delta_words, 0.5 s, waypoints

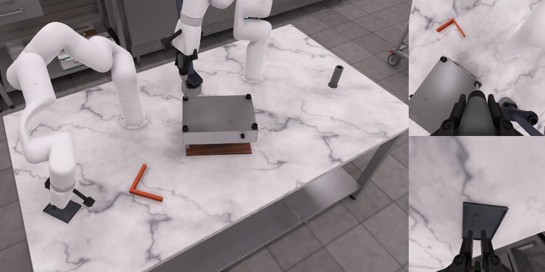R -497 991 571, -33 94 10, -28 0 -96, 13. L -80 701 989, -22 96 -18, -63 0 78, 36. Camera 1049, 0 75 66, 100 0 0

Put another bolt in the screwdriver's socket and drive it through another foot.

R right 0 L up 1 near 3 tipaway 0 close 10
